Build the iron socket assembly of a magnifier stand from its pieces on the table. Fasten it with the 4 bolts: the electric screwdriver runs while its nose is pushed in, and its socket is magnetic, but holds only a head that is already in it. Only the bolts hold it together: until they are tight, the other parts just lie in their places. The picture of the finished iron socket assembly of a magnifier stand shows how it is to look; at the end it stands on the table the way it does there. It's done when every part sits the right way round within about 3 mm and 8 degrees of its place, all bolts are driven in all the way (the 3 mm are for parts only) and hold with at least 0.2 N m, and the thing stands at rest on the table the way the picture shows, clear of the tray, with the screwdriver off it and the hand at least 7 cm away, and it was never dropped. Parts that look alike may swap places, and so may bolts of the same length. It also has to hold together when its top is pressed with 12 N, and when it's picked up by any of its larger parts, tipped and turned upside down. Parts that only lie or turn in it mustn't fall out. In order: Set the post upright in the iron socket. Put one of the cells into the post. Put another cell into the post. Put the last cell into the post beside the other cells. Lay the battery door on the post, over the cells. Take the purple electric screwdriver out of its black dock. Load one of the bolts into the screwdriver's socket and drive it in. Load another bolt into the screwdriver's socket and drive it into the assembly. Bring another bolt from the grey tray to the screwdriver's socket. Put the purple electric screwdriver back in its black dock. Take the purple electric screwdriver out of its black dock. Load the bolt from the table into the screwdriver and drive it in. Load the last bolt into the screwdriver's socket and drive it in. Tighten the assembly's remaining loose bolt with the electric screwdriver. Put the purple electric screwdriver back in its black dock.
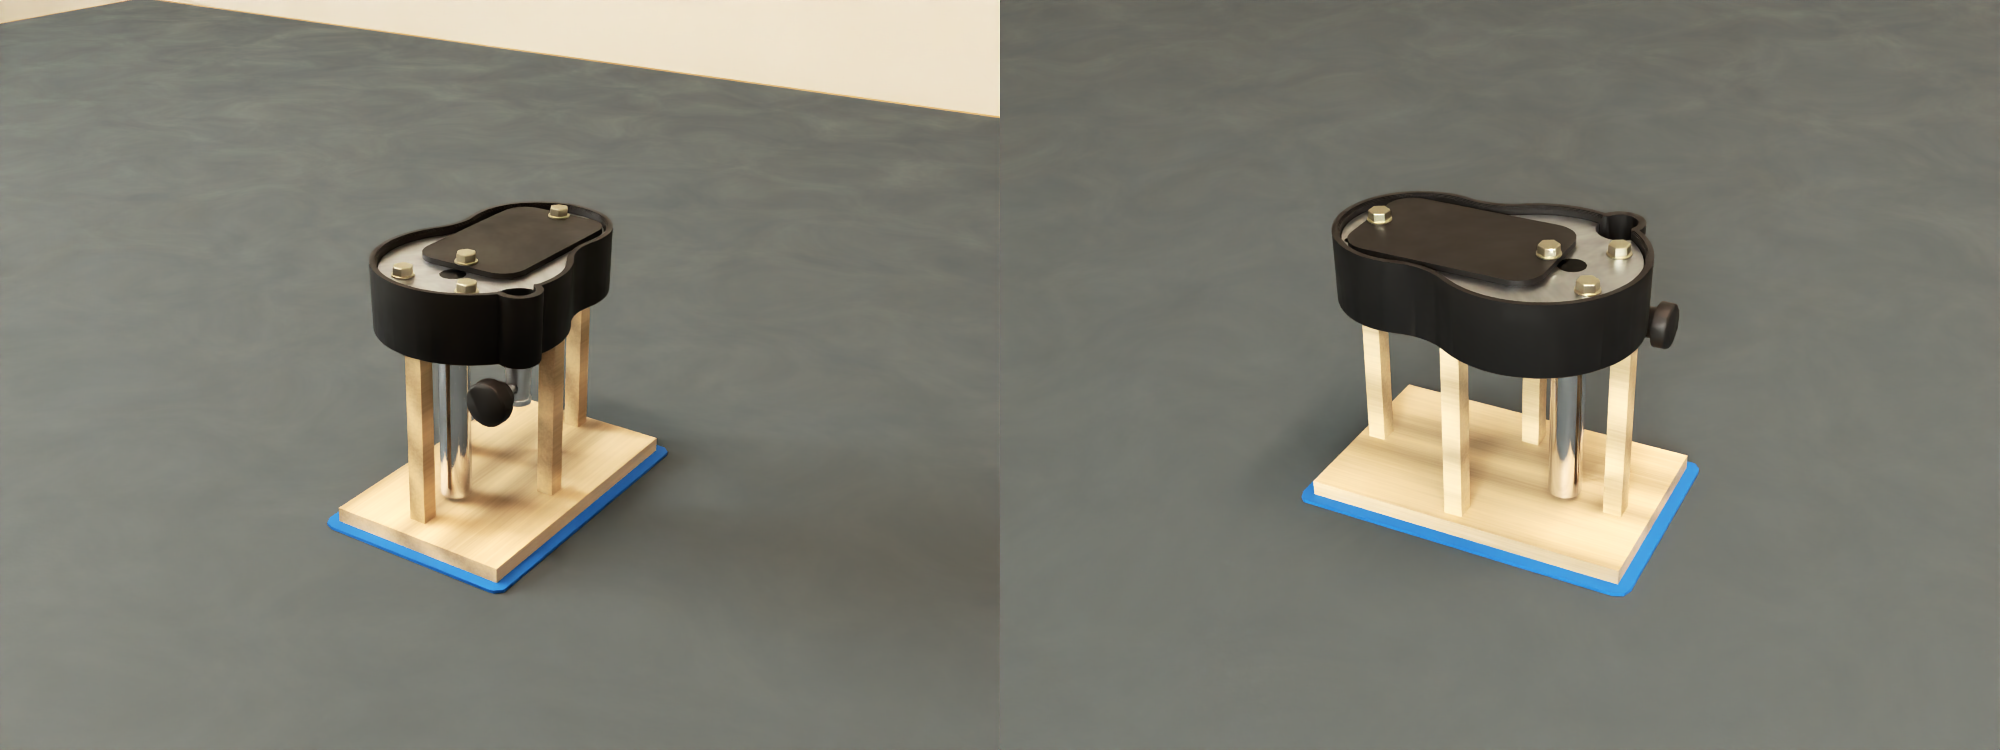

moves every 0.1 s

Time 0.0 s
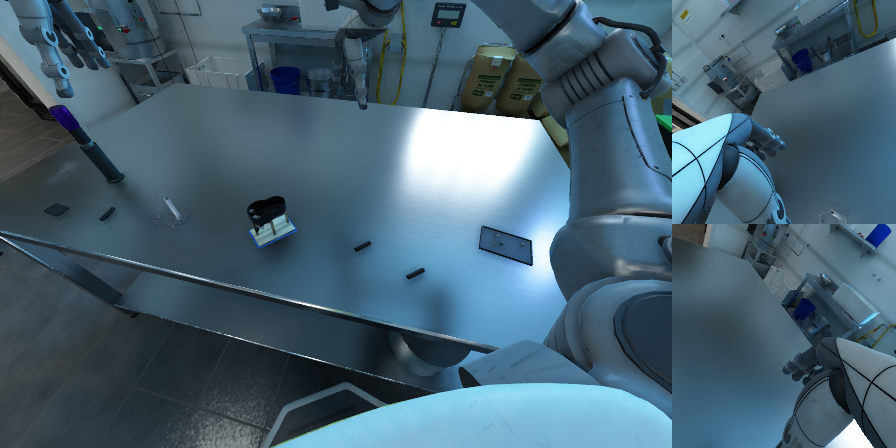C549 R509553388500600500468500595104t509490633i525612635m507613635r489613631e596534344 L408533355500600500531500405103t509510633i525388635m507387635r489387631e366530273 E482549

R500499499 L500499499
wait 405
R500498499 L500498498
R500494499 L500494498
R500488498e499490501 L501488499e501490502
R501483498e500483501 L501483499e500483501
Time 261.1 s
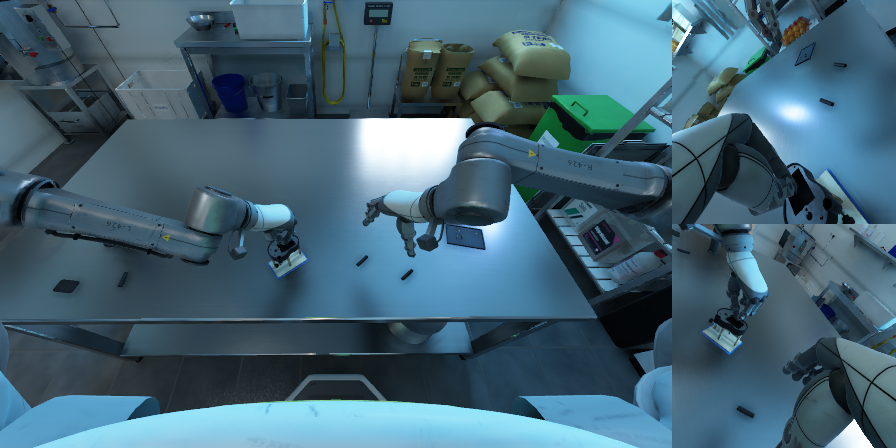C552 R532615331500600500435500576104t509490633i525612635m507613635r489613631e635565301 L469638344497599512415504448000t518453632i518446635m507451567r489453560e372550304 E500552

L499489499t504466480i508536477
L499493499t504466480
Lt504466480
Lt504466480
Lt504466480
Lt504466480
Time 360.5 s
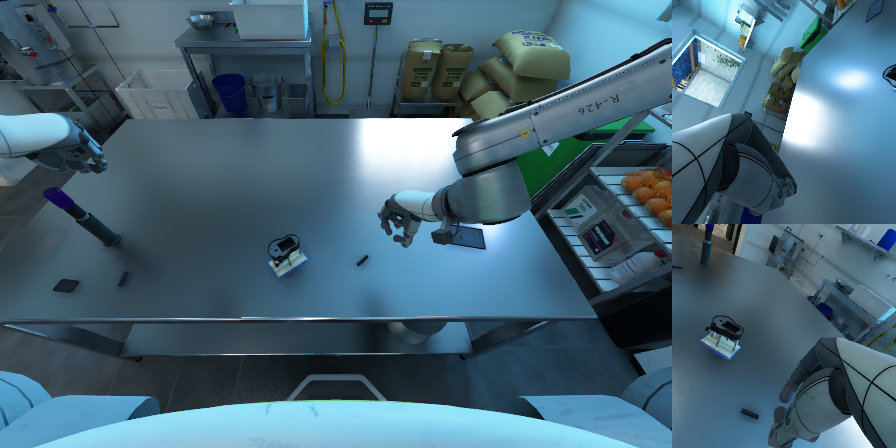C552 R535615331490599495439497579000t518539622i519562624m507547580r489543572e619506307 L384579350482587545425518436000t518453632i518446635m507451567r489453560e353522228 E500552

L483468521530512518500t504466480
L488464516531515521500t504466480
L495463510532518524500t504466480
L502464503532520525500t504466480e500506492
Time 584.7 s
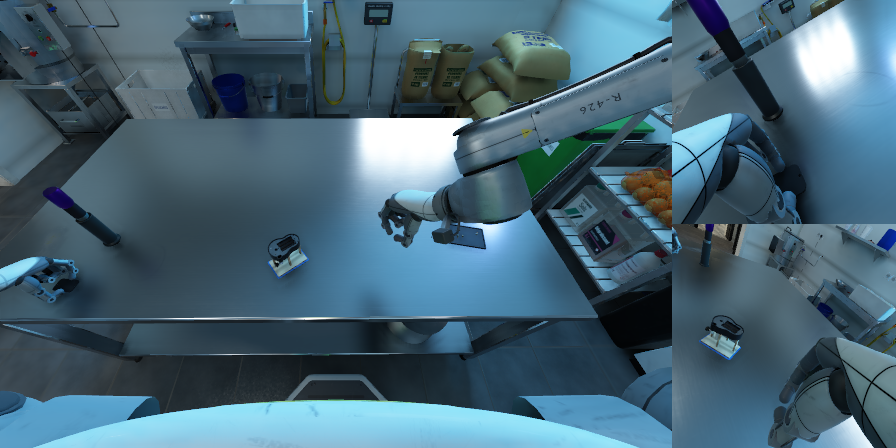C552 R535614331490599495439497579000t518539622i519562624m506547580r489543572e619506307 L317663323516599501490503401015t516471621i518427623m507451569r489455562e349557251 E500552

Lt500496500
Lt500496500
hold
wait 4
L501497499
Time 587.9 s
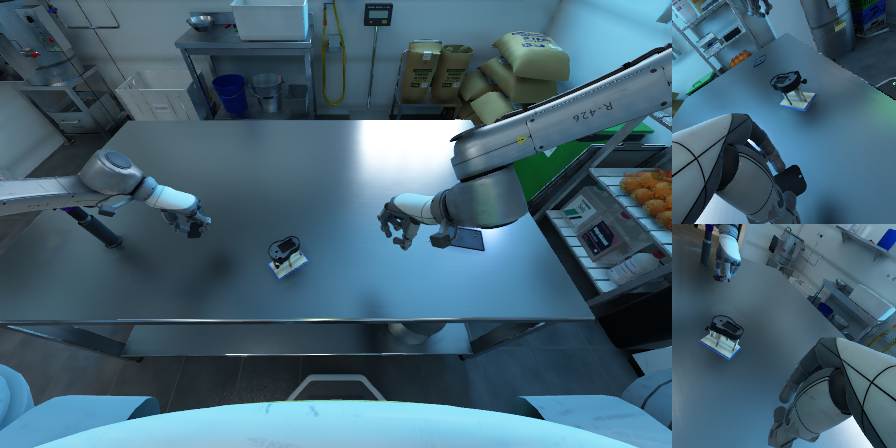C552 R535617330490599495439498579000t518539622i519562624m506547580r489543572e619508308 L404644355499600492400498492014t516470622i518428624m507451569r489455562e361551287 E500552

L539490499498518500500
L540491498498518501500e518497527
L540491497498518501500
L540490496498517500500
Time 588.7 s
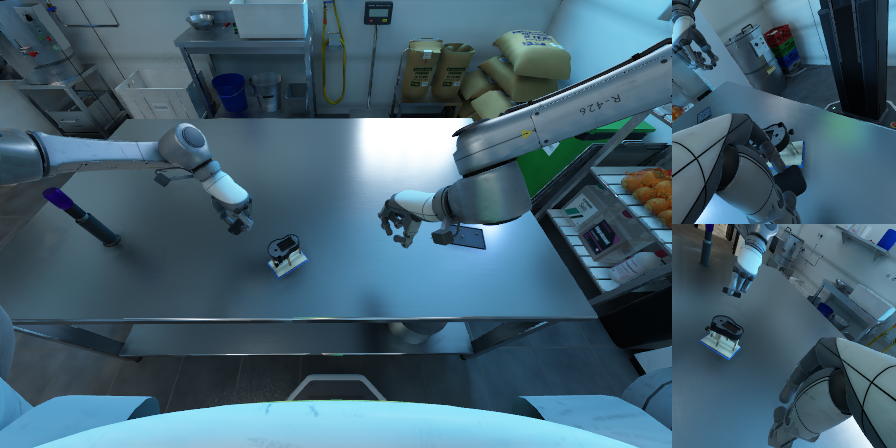C552 R535615330490599495439497579000t518539622i519562624m506547580r489543572e619506307 L438635352492599488410498545014t516470622i518428624m507451569r489455562e377548308 E500552

L539494490497518500500
L540497488497517500500
L539502487497517500500
L539507487497518499500e535508524
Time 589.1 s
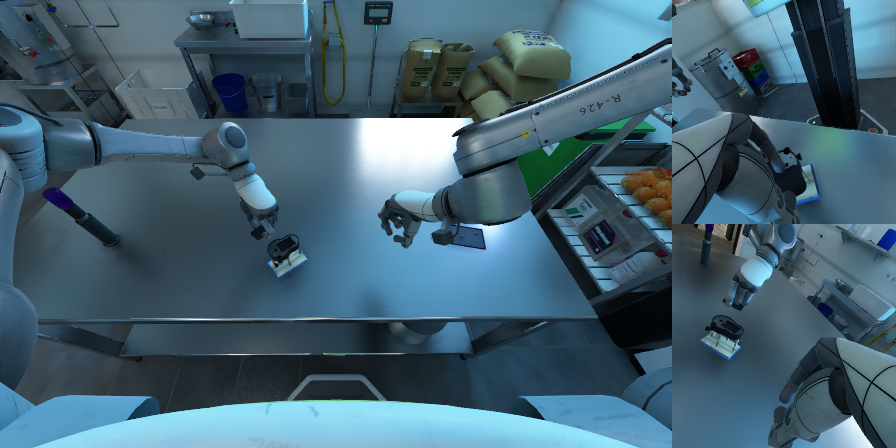C552 R535614330490599495439497579000t518539622i519562624m506547580r489543572e619506307 L455635347489598487426501567014t516470622i518428624m507451569r489455562e388549318 E500552

L537510487497517499500
L530508490498513500500
L522506492498509500500
L511503494
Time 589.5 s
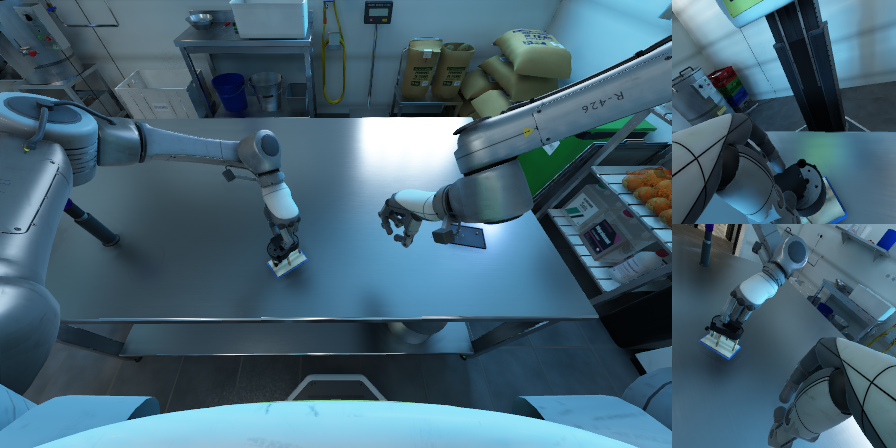C552 R535614330490599495439497579000t518539622i519562624m506547580r489543572e619505306 L466638343487598485439504579014t516470622i518428624m507451569r489455562e400552326 E500552

L503501497500501500500
hold
hold
hold
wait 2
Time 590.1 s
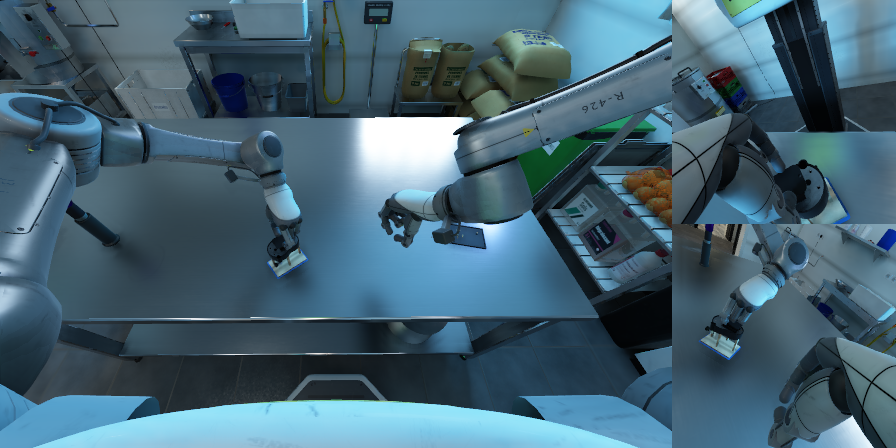C552 R535614330490599495439497579000t518539622i519562624m506547580r489543572e619505306 L467638343487598485439503579014t516470622i518428624m507451569r489455562e401552326 E500552

hold
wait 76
L501501498
L501503498501501500500
L501506499
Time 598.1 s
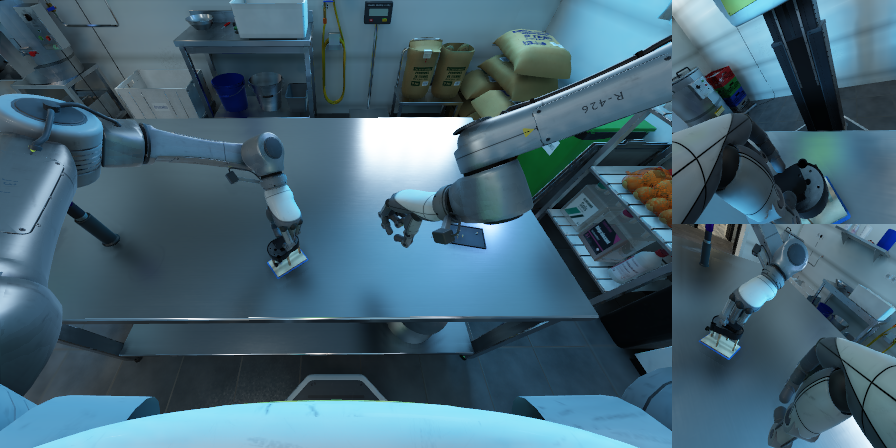C552 R535614330490599495439497579000t518539622i519562624m506547580r489543572e619505306 L467639343486598486439503579014t516470622i518428624m507451569r489455562e402553326 E500552

L501507500501500500500
L501506500
L501504499501500500500
L501503499
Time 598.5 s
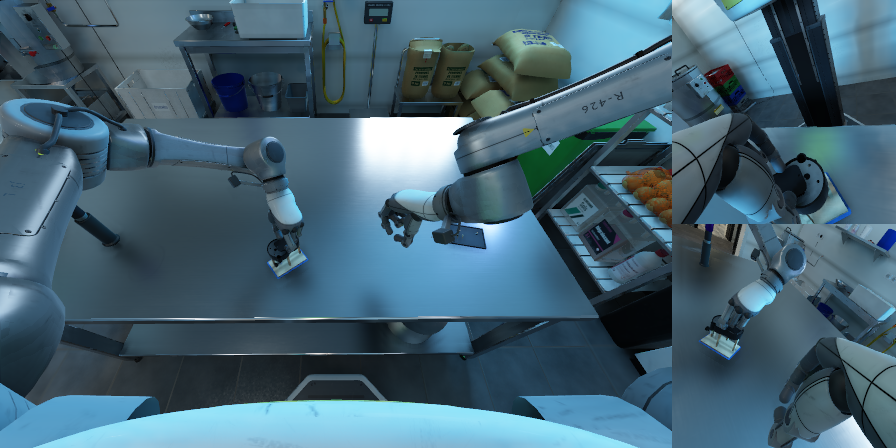C552 R535614330490599495439497579000t518539622i519562624m506547580r489543572e619505306 L467642343486598487439502579014t516470622i518428624m507451569r489455562e402554326 E500552

hold
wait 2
Lt500497499i500504499m500501503r500500502
Lt500501499i500500499m500500506r500501506
Lt500503500i500498500m500500506r500500507
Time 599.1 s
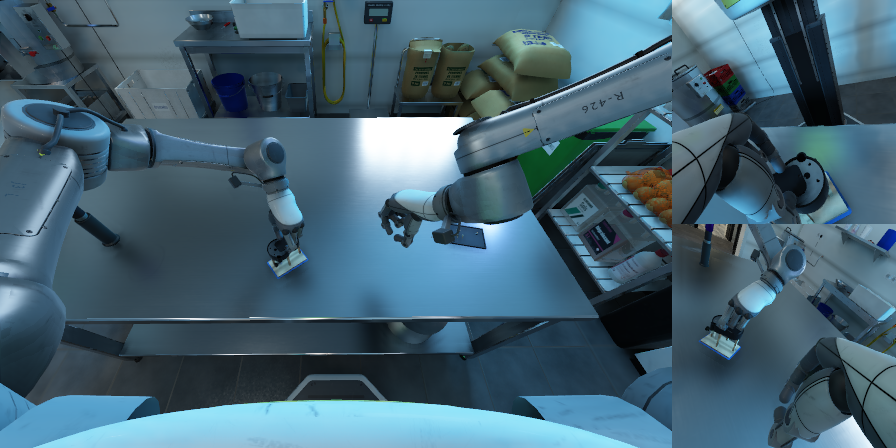C552 R535614330490599495439497579000t518539622i519562624m506547580r489543572e619505306 L467642343486598487439502579014t516470622i518428624m507452572r489455564e403555327 E500552

Lm500500507r500501506
Lt500503500i500498500m500501505r500501504
Lt500503500i500498500m500501504
hold
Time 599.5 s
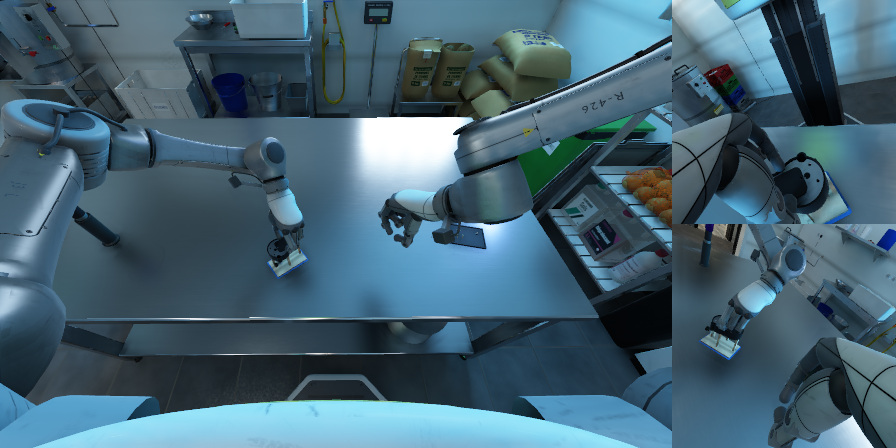C552 R535614330490599495439497579000t518539622i519562624m506547580r489543572e619505306 L467642343486598487439502579018t516474622i518426623m507453579r489456571e403555327 E500552

Li500498500
L500498499t500502500i500498500
hold
Lt500501500
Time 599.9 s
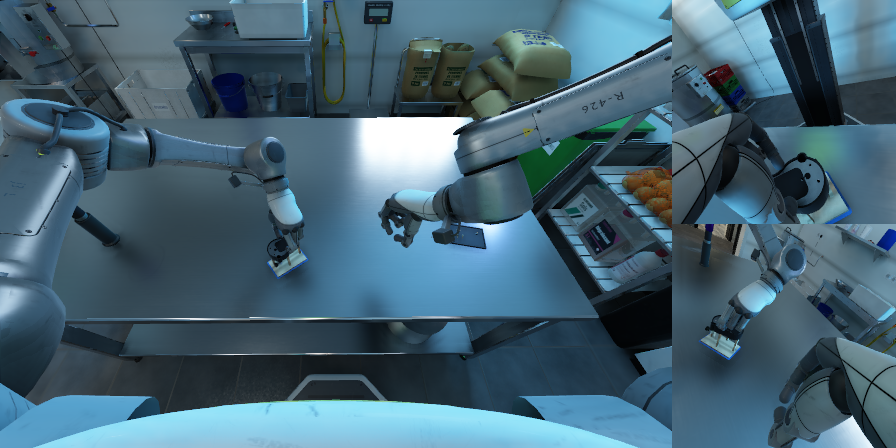C552 R535614330490599495439497579000t518539622i519562624m506547580r489543572e619505306 L467642343486598487439502579022t515476622i517423624m507453580r489456571e403554327 E500552

Li499499500
hold
hold
L500499499
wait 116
L500497499
L499494499
L499490499
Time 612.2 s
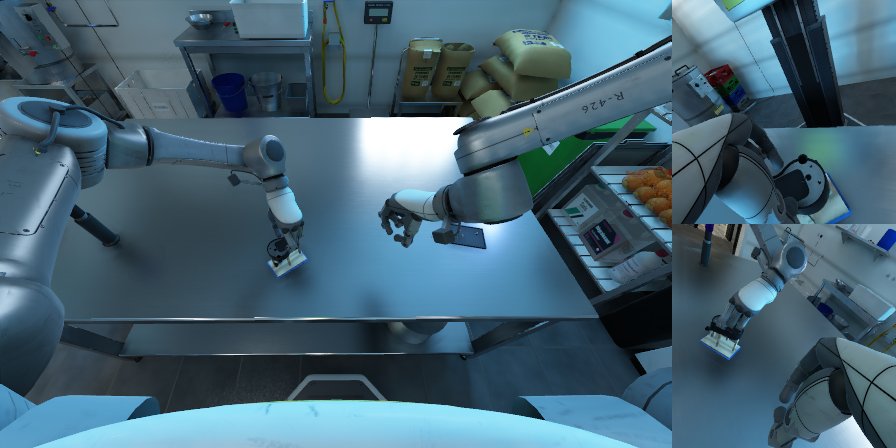C552 R535614330490599495439497579000t518539622i519562624m506547580r489543572e619505306 L467640343486598487439502579022t515476622i517422624m507453580r489456571e402554326 E500552

L500486499
L500487499
L500490499
L500494499
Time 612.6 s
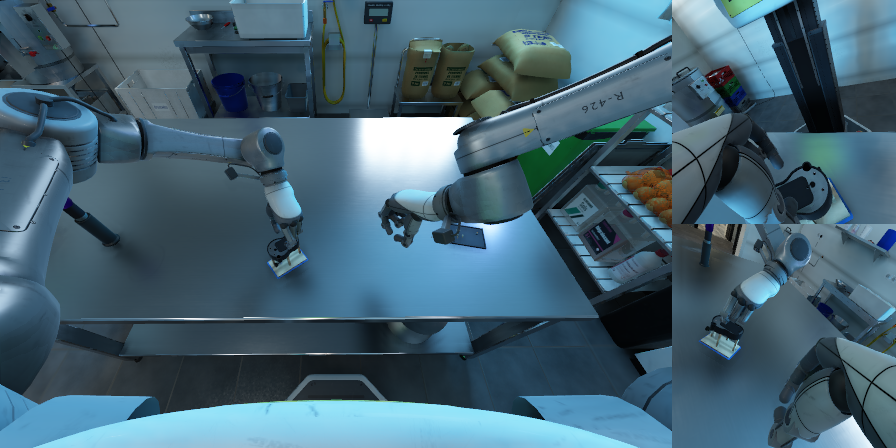C552 R535614330490599495439497579000t518539622i519562624m506547580r489543572e619505306 L467636343486598487439502579022t515476622i517422624m507453580r489456571e401551326 E500552

L500497499
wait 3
L500499499
Lt499503504i500495505m499500506
Lt497513510i502483511m499497524
Lt495525511i504473511m498473546
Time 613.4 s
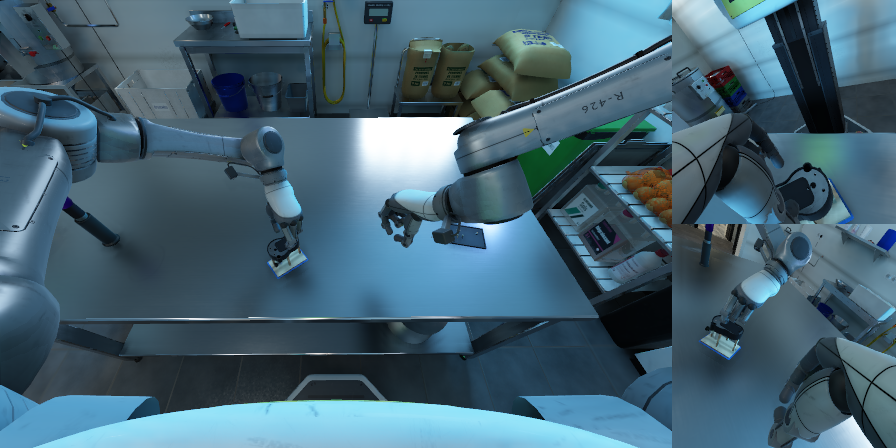C552 R535614330490599495439497579000t518539622i519562624m506547580r489543572e619505306 L467636343486598487439502579029t514480627i517415630m506454589r489456571e401550326 E500552

Lt495529507i507474506m500447548
Li506487502m501439529
Li505493499m502464508
Lt499504499m501482499
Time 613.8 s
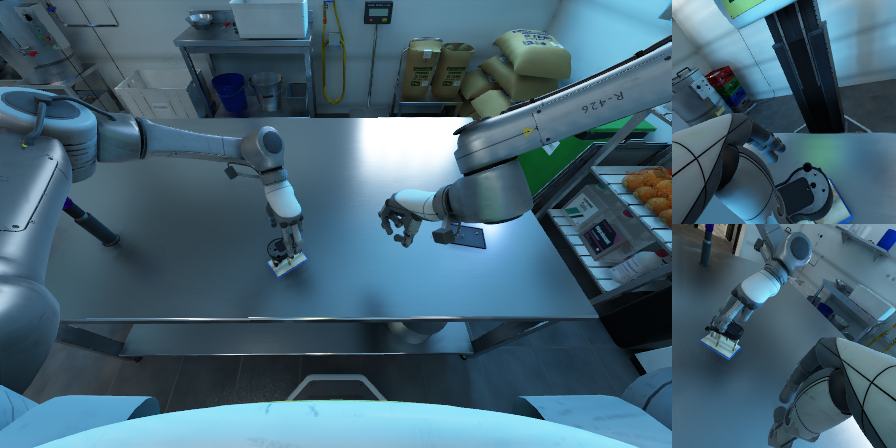C552 R535614330490599495439497579000t518539622i519562624m506547580r489543572e619505306 L467636343486598487439502579099t509508634i524390636m506394636r489456571e401550326 E500552

hold
hold
hold
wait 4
L497498501500499500500t500499500i500501500
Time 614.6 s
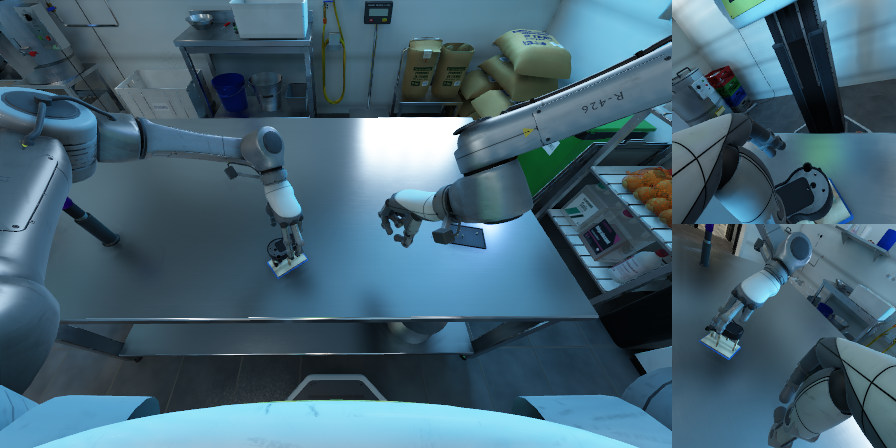C552 R535614330490599495439497579000t518539622i519562624m506547580r489543572e619505306 L467636343486598487439502579103t509510633i526388635m507388635r489456571e401550326 E500552

L489495506501496500500
L479491512502491500500t500498500i500502500m500502500
L468487519502486501500
L459485524502483502500t500498500i500502500m500503500
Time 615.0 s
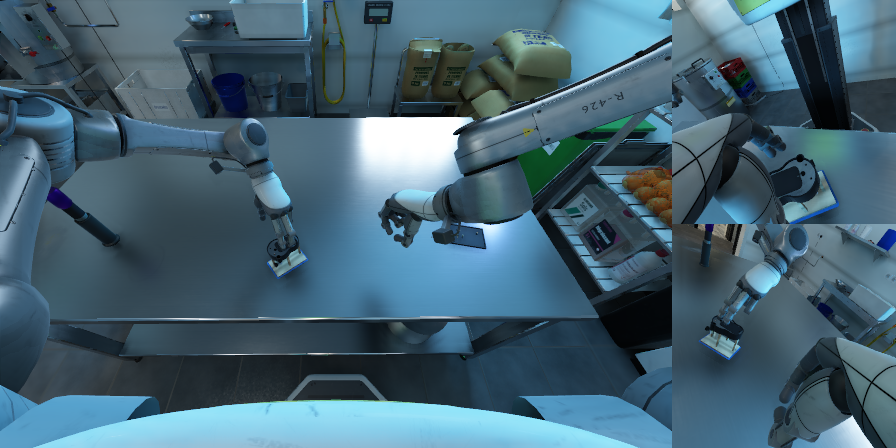C552 R535614330490599495439497579000t518539622i519562624m506547580r489543572e619505306 L459632349487598487429500571102t509508633i525390635m507389635r489456571e395548323 E500552

L456484525502482502500
L456484524502482502500t500497500i500503500m500503500
L456485522503482502500i500501500
L456485521503481502500t501497500i500503500m500503500
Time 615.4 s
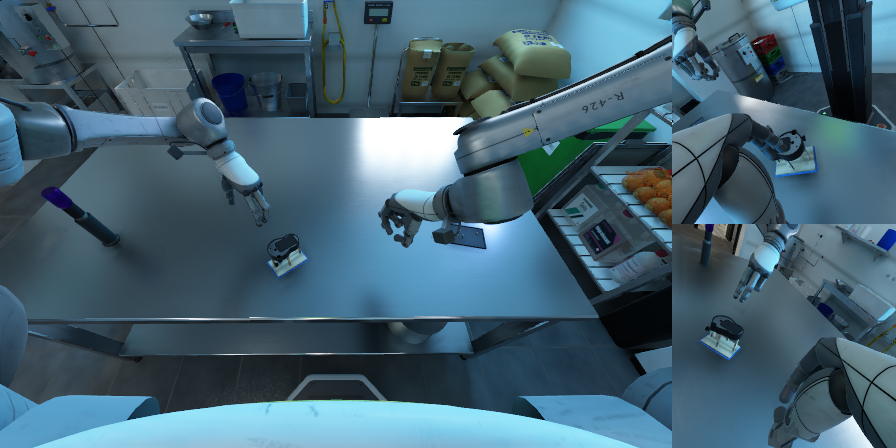C552 R535614330490599495439497579000t518539622i519562624m506547580r489543572e619505306 L440626360489599487413496549096t510505633i525393635m506392635r489456571e384544315 E500552

L456484520502481502500
L455484519502481502500t500497500i500503500m500503500
L455484517503481503500e487491487
L455484515503481503500t501496500i500503500m500503500
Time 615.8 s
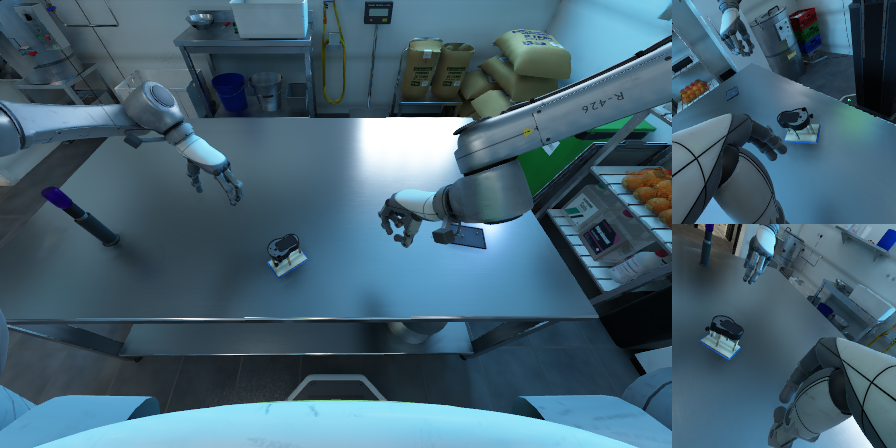C552 R535614330490599495439497579000t518539622i519562624m506547580r489543572e619505306 L420619369490599487403493522090t510502633i525396635m506395635r489456571e377540308 E500552

L454483513503480503500t500495501
L453482511503480502500t501488501i500506501m500505500r500500499
L452482509503480502500t501478500i500511501m500511500r500500497
L452483506502480502500t501473499i500514501m500514500
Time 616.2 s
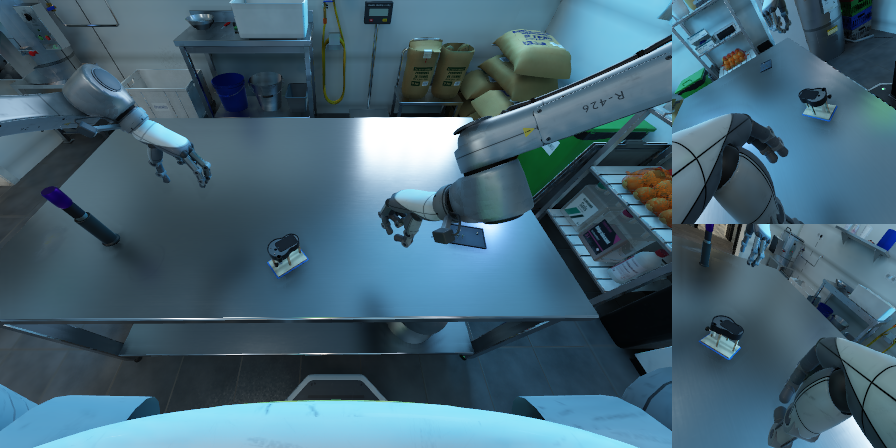C552 R535614330490599495439497579000t518539622i519562624m506547580r489543572e619505306 L400612374491599488401489491071t512490634i525403636m506401635r489456570e370537300 E500552

L452483502502480503500t499506499i500500499m500501500r500500499
L452482499502479503500t498514500i500496499m500497500r500500503
L452482497502479503500r500500503
L452483496503480502500t500503500i500502500m500502500
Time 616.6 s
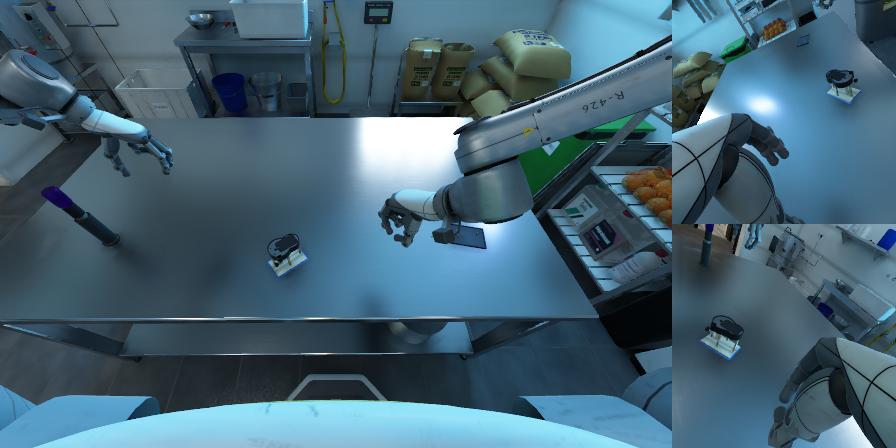C552 R535614330490599495439497579000t518539622i519562624m506547580r489543572e619505306 L378605375491599487409487460072t511493634i525404635m506404635r489456571e365534291 E500552

L452484493503480502500t500499500i500502500m500502500e491492482
L452486491502480503500t500498500i500503500
L452487489502479503500t500498500m500501500
L452489488502479502500t500489499i500506500m500505499r500500498
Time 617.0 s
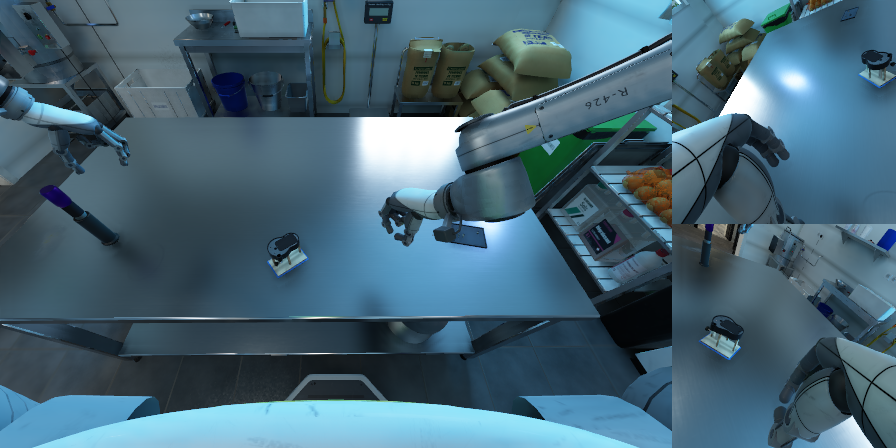C552 R535613330490599495439497579000t518539622i519562624m506547580r489543572e619504306 L359598373492599488423486437069t512492634i525407635m506406635r489456571e360530282 E500552

L451493486502479502500t501475497i500512499m500513498r500500497
L452497484502480503500t503461492i499520498m500520496r500500497
L452500482502480503500t499507500i500497500m500498501r500500502
L456502483502481503500
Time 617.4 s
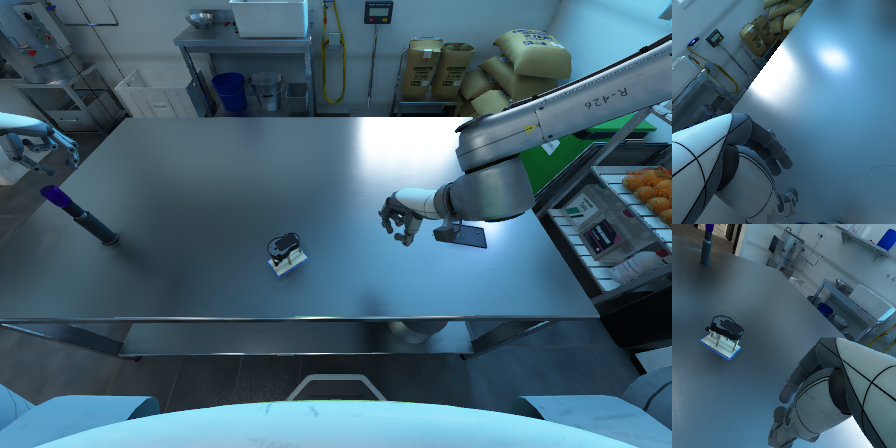C552 R535613330490599495439497579000t518539622i519562624m506547580r489543572e619504306 L335597366494599488451486414025t517463631i525422634m506421633r489456569e357530274 E500552

L465503487501484502500
L476503491501489502500
L489501495
hold
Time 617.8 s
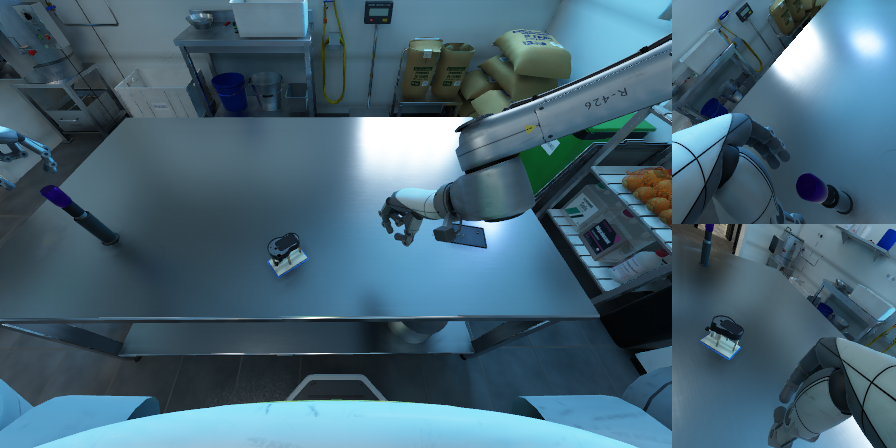C552 R535613331490599495439497579000t518539622i519562624m506547580r489543572e619504306 L323598362494599488466487407062t512488633i525410635m506410635r489456572e355531271 E500552

hold
hold
L501499499500500500500
L501499499
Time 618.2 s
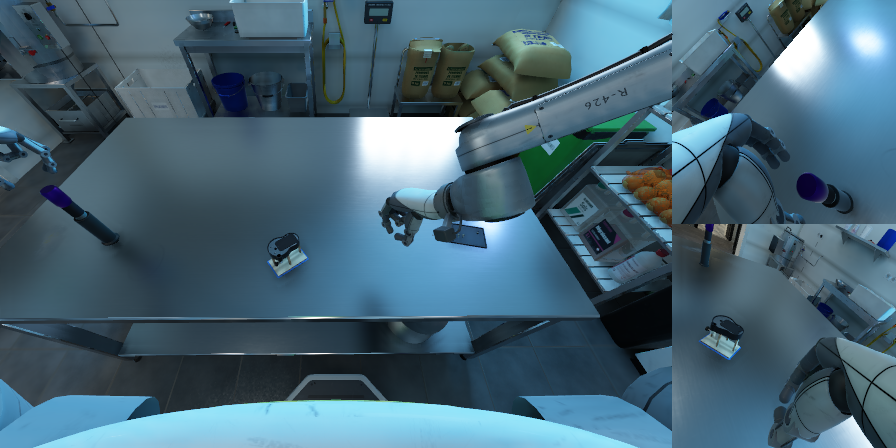C552 R535613330490599495439497579000t518539622i519562624m506547580r489543572e619504306 L323598362493599488466487407062t512488633i525410635m506410635r489456572e355531271 E500552

hold
hold
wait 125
L502500498
L504508496
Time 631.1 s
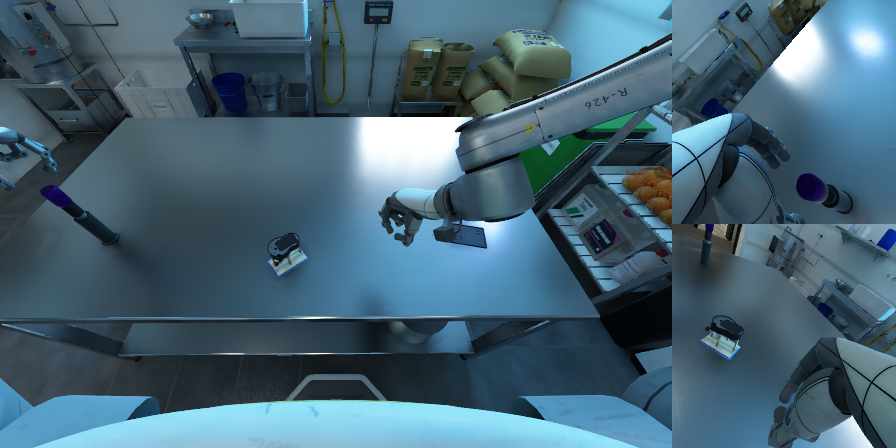C552 R535613330490599495439497579000t518539622i519562624m506547580r489543572e619504306 L323599362493599488466487407062t512488633i525410635m506410635r489456572e355531271 E500552

L505518495
L504527495500500501500
L503532497
L502535498
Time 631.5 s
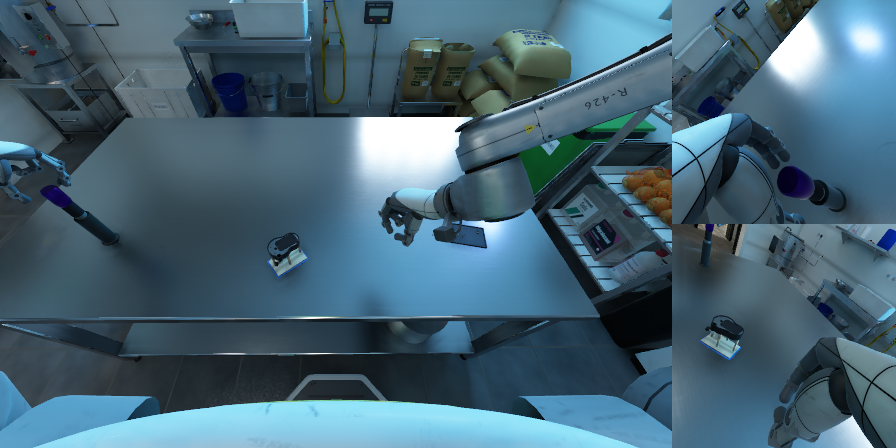C552 R535613330490599495439497579000t518539622i519562624m506547580r489543572e619504306 L325610361493599488466486407062t512488633i525410635m506410635r489456572e355534270 E500552

L501534498
L501531498
L502527498
L502521498
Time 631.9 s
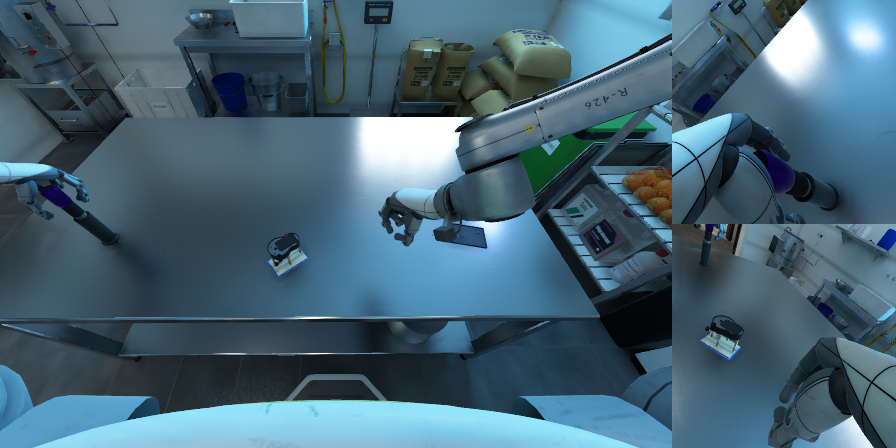C552 R535613330490599495439497579000t518539622i519562624m506547580r489543572e619504306 L325624360493599488466486407062t512488633i525410635m506410635r489456572e355541272 E500552

L502515499
L502509499
L501503499
hold
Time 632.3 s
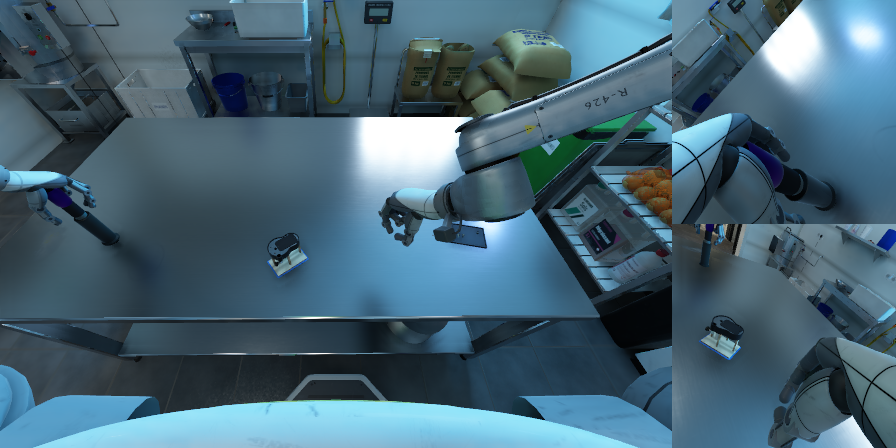C552 R535613331490599495439497579000t518539622i519562624m506547580r489543572e619504306 L325629360493599488466486407062t512488633i525410635m506410635r489456572e354543273 E500552

Lt500501500
Lt500501501
hold
L501501498
L501502498
hold
L501503498
Lt500499500
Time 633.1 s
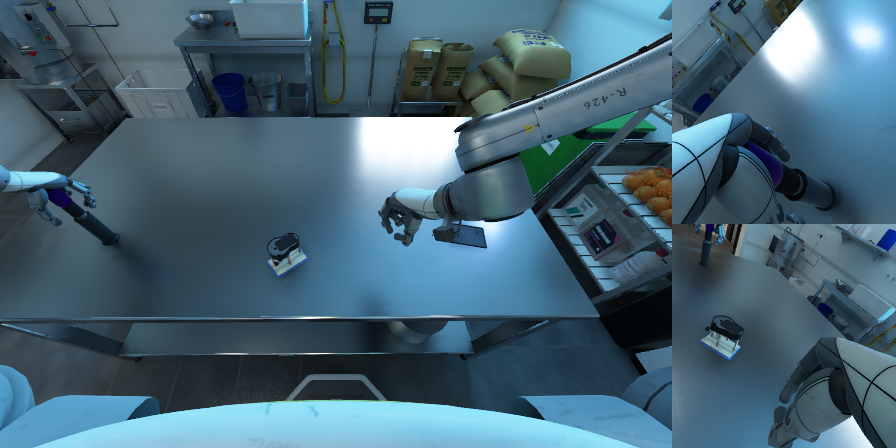C552 R535613331490599495439497579000t518539622i519562624m506547580r489543572e619504307 L325629361493599488466487407064t512490634i525410635m506410635r489456572e354544273 E500552

hold
L500504499
hold
L501503498
Lt500498499
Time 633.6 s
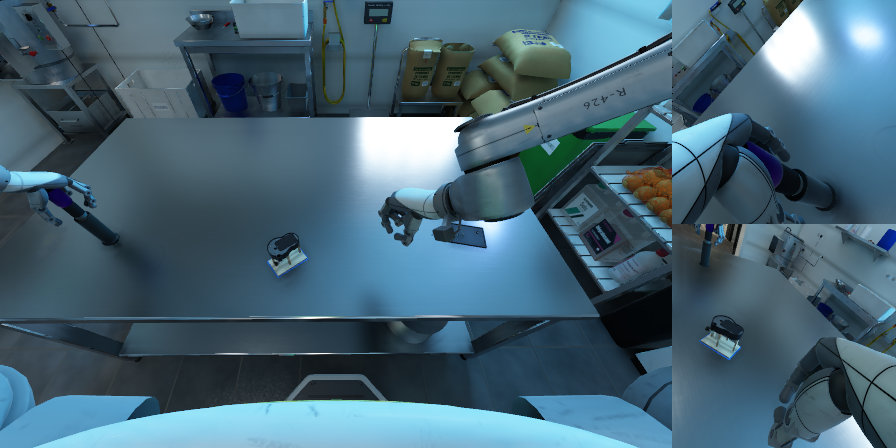C552 R535613331490599495439497579000t518539622i519562624m506547580r489543572e619504307 L325629361493599489466487407062t512489634i525410635m506410635r489456572e354544274 E500552

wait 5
Lt500501500
Lt500501501
hold
hold
hold
Lt500501500i500501500
Li500504500m500504500
Li500505500m500505500
hold
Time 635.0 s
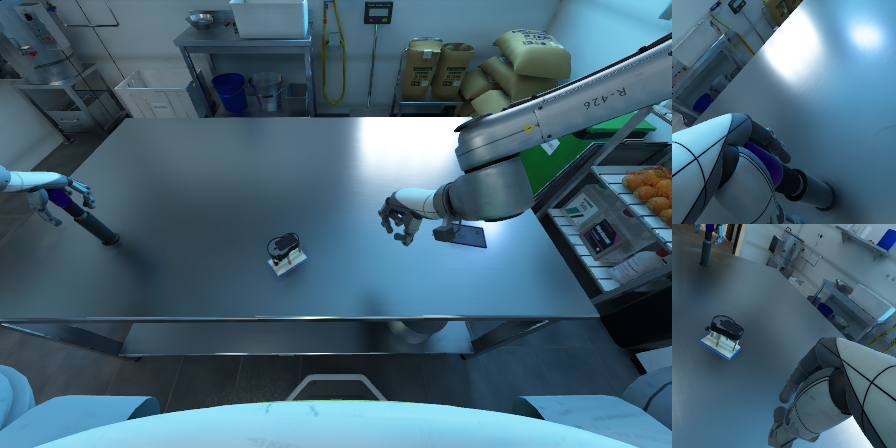C552 R535613331490599495439497579000t518539622i519562624m506547580r489543572e619504307 L325629361493599489466487407061t512491634i525414635m506413635r489456572e354544274 E500552

Lt500493500m500501500r500500499
Lt501479498i500508500m500507499r500500497
Lt503464493i499515498m500514496
Lt503462490i499517497m500516495r500500497
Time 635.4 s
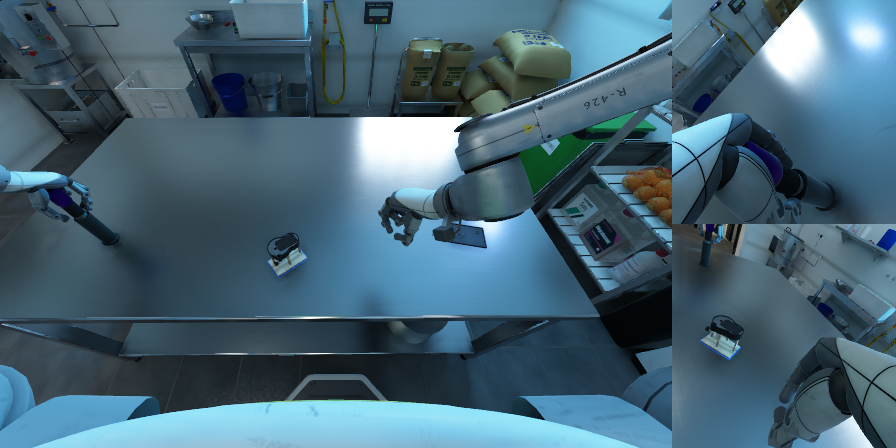C552 R535613331490599495439497579000t518539622i519562624m506547580r489543572e619504307 L325629361493599489466487407027t516467631i525425634m506424633r489456569e354544274 E500552

Lt498511501i501494500m500495501r500500502
Lt496521503i501489501m500488503
Lt496524503i501487501m501487504
Lt498514501i500495501m500496501
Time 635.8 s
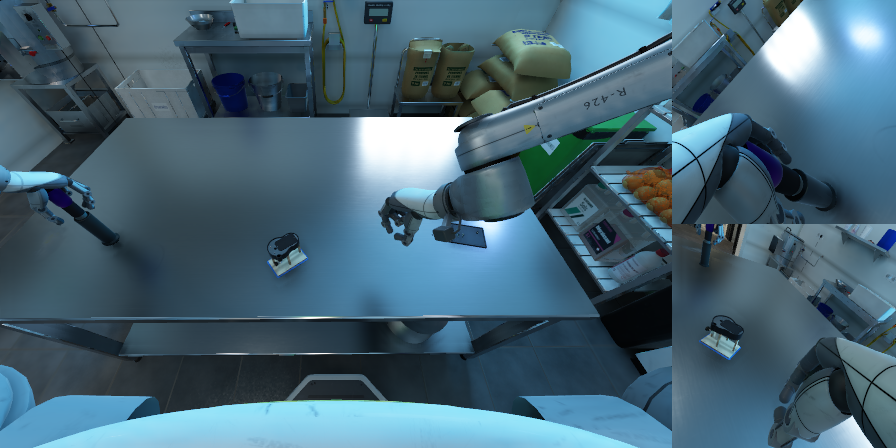C552 R535613331490599495439497579000t518539622i519562624m506547580r489543572e619504307 L325629361493599489466487407057t512488634i526413635m507414635r489456571e354544274 E500552

Lt499503500i500501500
Lt501496500i500505500m500505500
Lt500497500i500505500m500505500
Li500505500m500505500
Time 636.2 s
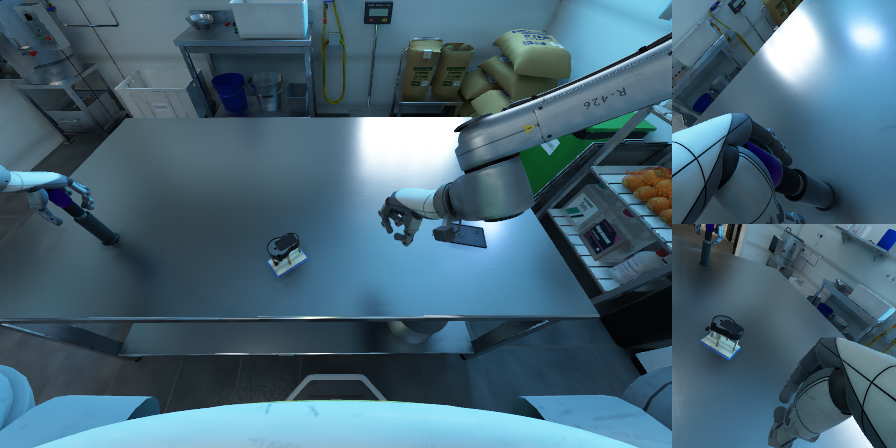C552 R535613331490599495439497579000t518539622i519562624m506547580r489543572e619504307 L325629361493599488466487407053t512488634i526418635m507419635r489456571e354544274 E500552

Lt500492500i499502500m500501499r500500499
Lt502477497i499507499m500507498r500500497
Lt503463492i498514497m500513496
Lt503464489i499516496m499515495r500500497
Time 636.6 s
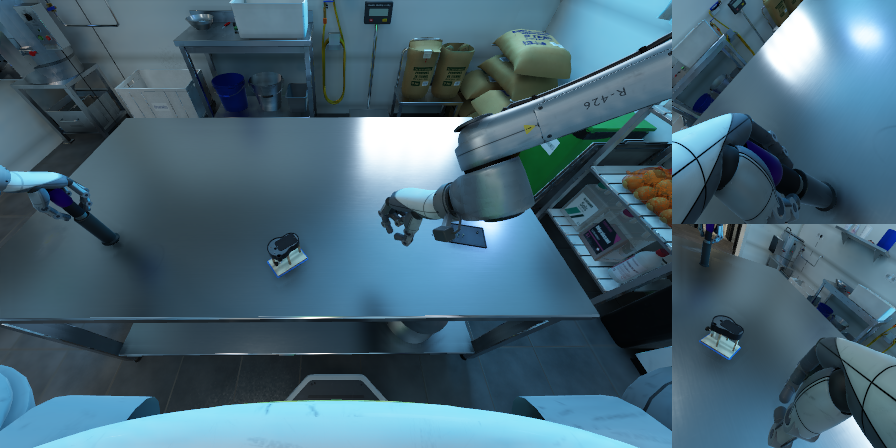C552 R535613331490599495439497579000t518539622i519562624m506547580r489543572e619504307 L325629361493599489466487407023t516466631i525426634m507428633r489456568e354544274 E500552

Lt498509502i501497501m500497502r500500503
Lt498502501i500501500m500499501r500500502
Lt500490498i499507499m500504500r500500499
Lt503470490i498515496m500513495
